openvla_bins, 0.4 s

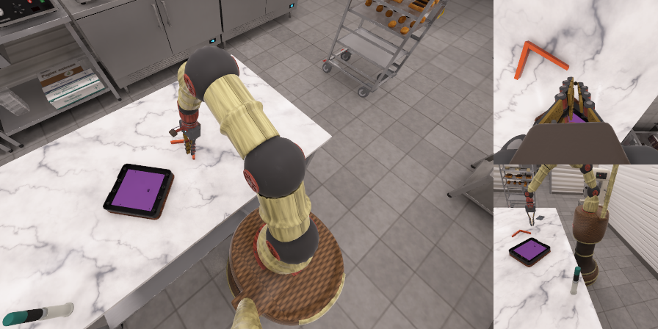R -271 -67 1035, -16 60 78, 69 64 -34, 8. Base. Camera 995, 0 -48 -88

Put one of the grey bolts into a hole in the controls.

58 148 118 145 110 74 10 128 128 128
